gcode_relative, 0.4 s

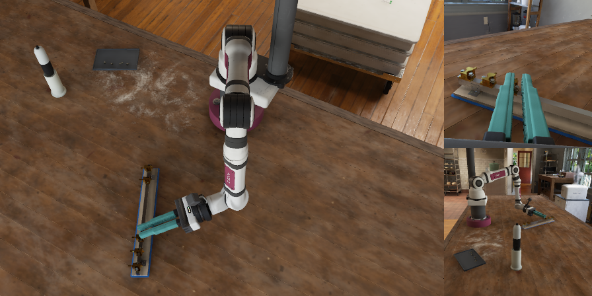R 481 -9 809, 71 -68 -19, -69 -72 0, 9. Camera 763 382 1848, -48 -27 -84, -49 87 -1

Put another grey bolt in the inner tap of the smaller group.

G91 G1 X-7.1 Y-7.0 Z13.6 A0.7 B0.4 C-3.9 S9.6
